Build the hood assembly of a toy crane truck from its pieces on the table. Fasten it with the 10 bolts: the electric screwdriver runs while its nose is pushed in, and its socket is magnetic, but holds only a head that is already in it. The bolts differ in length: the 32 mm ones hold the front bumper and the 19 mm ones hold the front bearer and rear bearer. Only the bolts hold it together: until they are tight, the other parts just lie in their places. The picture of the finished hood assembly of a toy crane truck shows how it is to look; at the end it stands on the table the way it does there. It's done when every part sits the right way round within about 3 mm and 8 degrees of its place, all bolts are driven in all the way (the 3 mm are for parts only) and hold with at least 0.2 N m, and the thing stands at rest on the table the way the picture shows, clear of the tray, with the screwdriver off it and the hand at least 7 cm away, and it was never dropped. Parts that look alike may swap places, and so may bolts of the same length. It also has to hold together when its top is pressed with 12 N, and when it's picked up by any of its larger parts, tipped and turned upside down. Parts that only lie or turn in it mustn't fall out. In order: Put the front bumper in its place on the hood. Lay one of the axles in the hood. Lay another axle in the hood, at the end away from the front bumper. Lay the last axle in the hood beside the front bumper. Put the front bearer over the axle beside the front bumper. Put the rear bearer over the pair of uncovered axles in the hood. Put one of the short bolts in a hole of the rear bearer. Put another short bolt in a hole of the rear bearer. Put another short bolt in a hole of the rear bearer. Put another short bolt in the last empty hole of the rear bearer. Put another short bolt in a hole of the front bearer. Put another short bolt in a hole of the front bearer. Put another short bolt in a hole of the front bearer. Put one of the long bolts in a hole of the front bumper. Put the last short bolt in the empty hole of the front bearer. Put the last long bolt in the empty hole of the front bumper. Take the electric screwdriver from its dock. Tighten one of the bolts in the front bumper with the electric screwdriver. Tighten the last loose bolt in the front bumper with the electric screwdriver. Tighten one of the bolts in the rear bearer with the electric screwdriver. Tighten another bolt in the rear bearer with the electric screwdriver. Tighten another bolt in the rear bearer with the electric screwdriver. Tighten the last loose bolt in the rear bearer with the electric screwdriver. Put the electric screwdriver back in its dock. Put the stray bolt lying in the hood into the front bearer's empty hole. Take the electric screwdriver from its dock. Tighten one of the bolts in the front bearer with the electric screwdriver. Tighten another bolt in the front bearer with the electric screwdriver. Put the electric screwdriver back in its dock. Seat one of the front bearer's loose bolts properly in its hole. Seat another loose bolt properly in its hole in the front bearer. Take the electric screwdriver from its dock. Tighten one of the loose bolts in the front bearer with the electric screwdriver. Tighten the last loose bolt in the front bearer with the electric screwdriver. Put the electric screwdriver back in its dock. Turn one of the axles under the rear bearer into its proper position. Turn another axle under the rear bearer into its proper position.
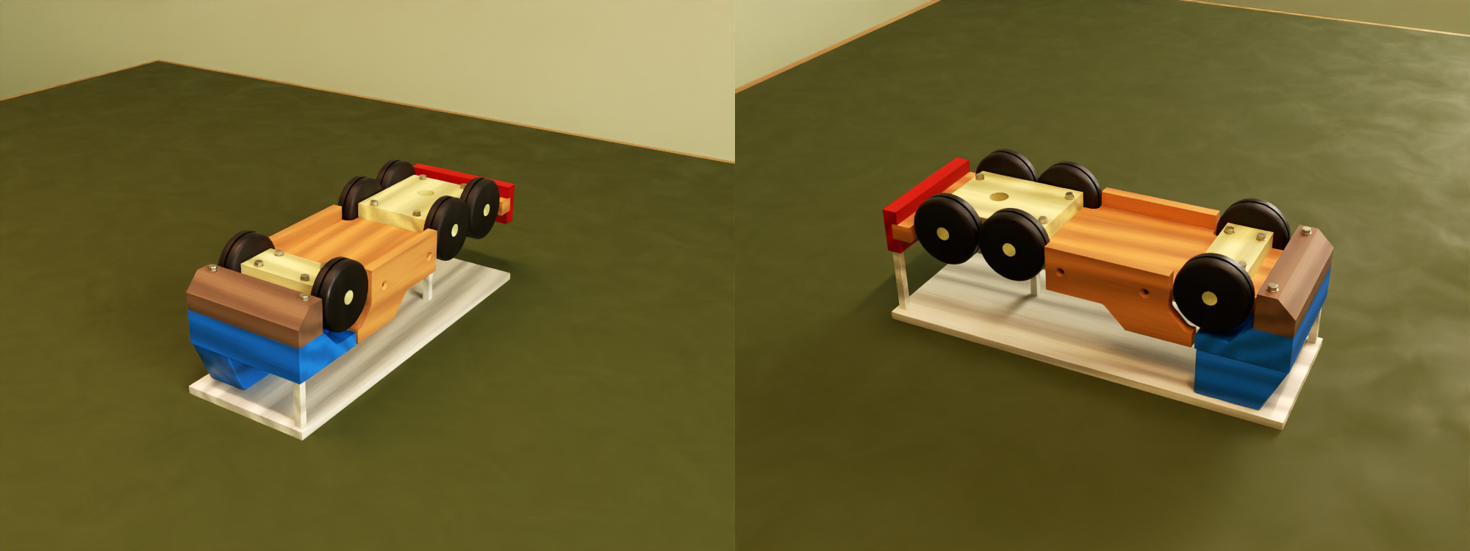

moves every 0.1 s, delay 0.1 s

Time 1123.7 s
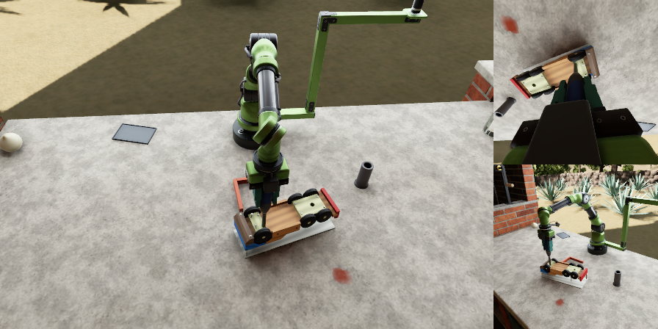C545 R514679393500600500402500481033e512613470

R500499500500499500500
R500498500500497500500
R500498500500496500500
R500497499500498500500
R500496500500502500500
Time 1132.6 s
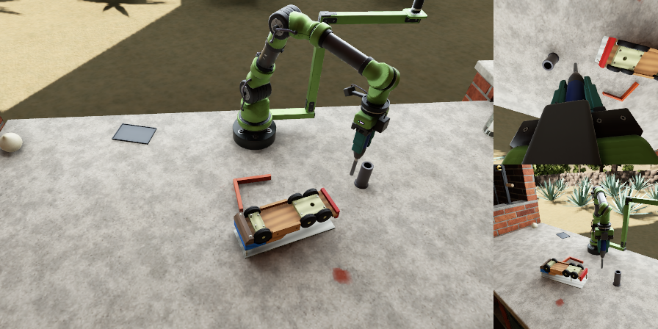C545 R586673439499600500429500429033e529605491

R532504529500490500500
R526506524500490499500
R517512515500492499500
R507518507
R501523501
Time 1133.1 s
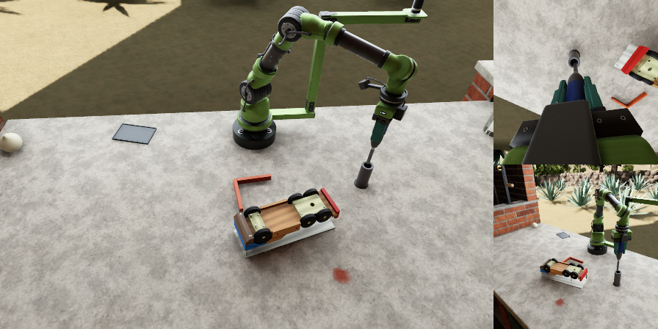C545 R602677453500600500443500418033e535607491

R500524499
R500524499
R500523500
R499523500
R499522500
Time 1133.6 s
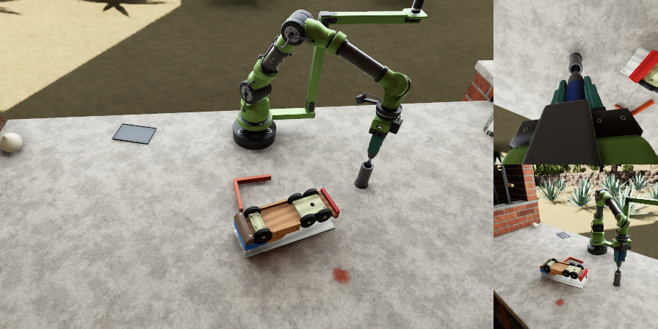C545 R602691453500600500443500418033e538609489

R500518500
R500513500
R500507500
R500502500
hold
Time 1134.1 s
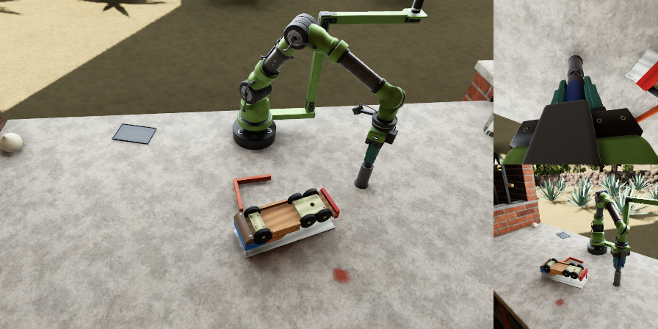C545 R602698453500600500443500418033e539610487

R500499500
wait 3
R500500500
R500501500
R500502500
hold
R500501500
R500501500
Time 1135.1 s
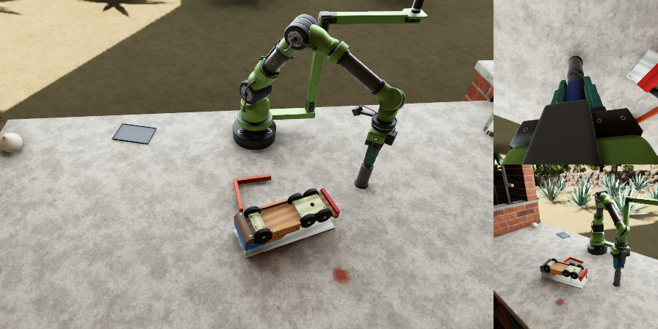C545 R602699453500600500443500418033e539610487

R500502500
hold
R500501500
R500502500
hold
